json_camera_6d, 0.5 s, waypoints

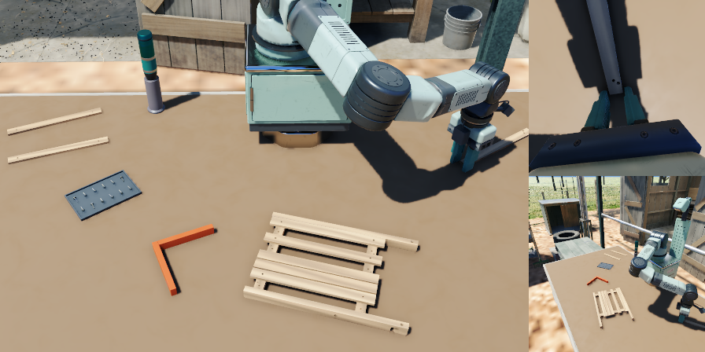R 476 -35 1379, 0 74 67, 54 56 -63, 28. Camera 915, 0 -74 -67
{"arm": {"position": [0.476, -0.035, 1.379], "rotation": [0.844, -0.359, 0.399, 0.537, 0.563, -0.628], "gripper": 0.028}}

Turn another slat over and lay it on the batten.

{"arm": {"position": [0.476, -0.035, 1.379], "rotation": [0.848, -0.355, 0.393, 0.529, 0.566, -0.632], "gripper": 0.018}}
